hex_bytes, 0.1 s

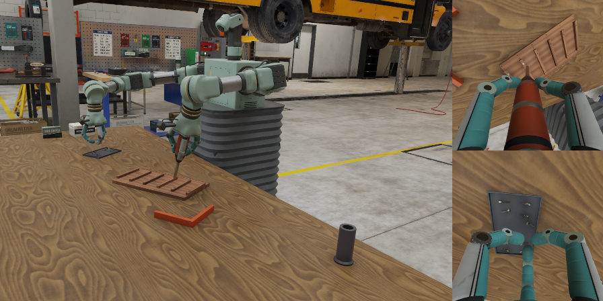R -572 457 1695, 0 100 0, -63 0 78, 14, tips 0 -15 133, 13 8 132, -13 8 132. L -134 345 1202, -22 92 33, -85 -35 39, 26, tips 0 22 145, 18 -10 145, -18 -10 145. Base. Camera 502, 1 27 96, 100 -4 0

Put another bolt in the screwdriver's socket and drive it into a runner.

8097FB815800800800E71800800800800800800800800800800800800800800800EBE800800800800800800800800800800800800
